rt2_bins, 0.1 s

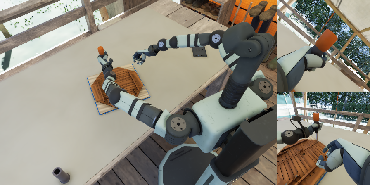R 610 140 142, -22 66 -72, 95 30 -2, 5, tips 14 26 91, 15 53 92, 5 36 62, -8 34 55. L 780 265 158, 72 -70 6, -70 -72 1, 0, tips 29 -54 87, 17 -31 59, 4 -29 57, -8 -28 52. Base. Camera -209 494 994, 56 -25 -79, -44 -90 -4

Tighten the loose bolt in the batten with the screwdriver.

0 128 128 128 128 128 128 239 128 128 128 128 128 128 128 128 128 128 128 128 128 128 128 128 128 128 253 128 128 128 128 128 128 128 128 128 128 128 128 128 128 128
